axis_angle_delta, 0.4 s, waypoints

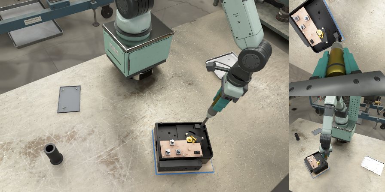R 480 15 225, -4 -12 -99, -65 76 -6, 33. Camera 662 -489 829, -46 40 -80, 57 82 8

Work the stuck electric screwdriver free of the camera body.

position: -0.2 -0.2 0.1; rotation: 0.02 -0.99 0.13 2.8; gripper: 2.3
